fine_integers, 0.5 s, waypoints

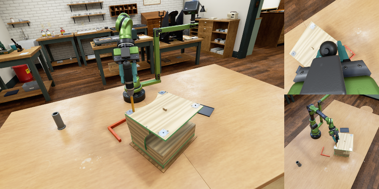R 436 -121 1112, 50 -17 -85, -34 -94 -1, 36. Camera 957 -238 1350, -83 26 -50, 35 93 -9
43608,-12132,111196,28969,-5078,8348,3614

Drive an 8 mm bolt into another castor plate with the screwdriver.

43631,-12166,110588,29003,-5098,8274,2615
